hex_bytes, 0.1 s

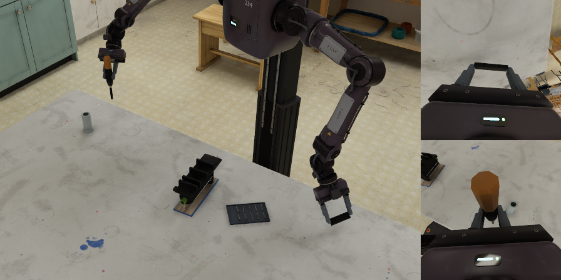R -426 1093 1873, -9 64 -76, -99 0 11, 28. L 469 1272 1228, 34 84 -42, 93 -23 29, 73. Base. Camera 1332, 1 61 79, 100 -1 0

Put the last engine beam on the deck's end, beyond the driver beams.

800800800800800800FEF88A73D74D7CB88E8916C3800800800
